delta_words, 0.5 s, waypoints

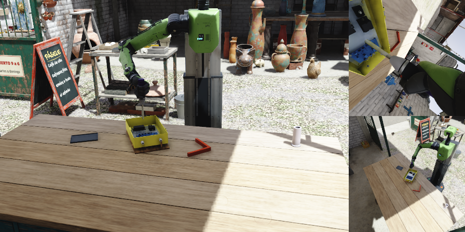R -206 571 1770, -23 13 -96, 96 17 -21, 0, tips 37 65 102, 20 36 72, 5 34 71, -9 30 67. Base. Camera 1590, -1 37 93, 100 3 0

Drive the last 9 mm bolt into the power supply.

R left 9 up 16 near 32 tipnear 3 cw 19 tipleft 1t498506496i502507482m500508486r498510484
